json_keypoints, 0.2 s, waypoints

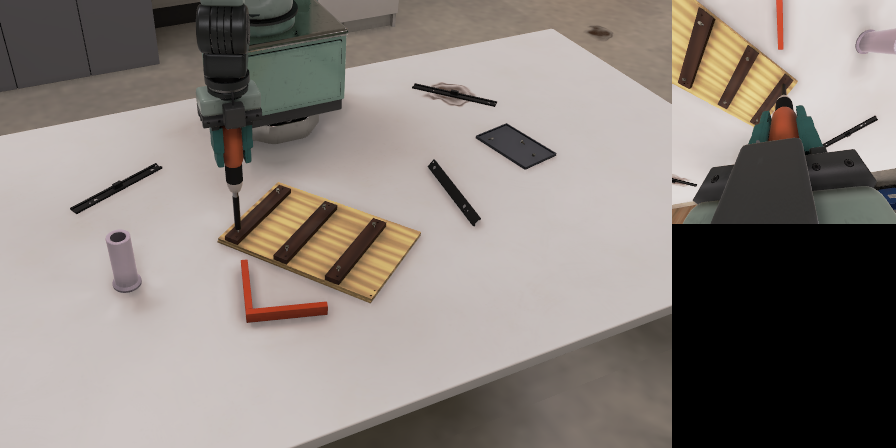R 364 -210 184, 0 0 -100, -10 -99 0, 35. Camera 1382 -508 884, -70 34 -63, 42 91 2
{"arm": {"points": [364.4, -210.3, 304.4, 366.9, -183.0, 184.4, 361.3, -237.6, 184.4]}}

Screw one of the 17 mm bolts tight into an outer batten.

{"arm": {"points": [364.2, -210.5, 304.4, 365.7, -200.5, 184.5, 363.7, -220.4, 184.4]}}
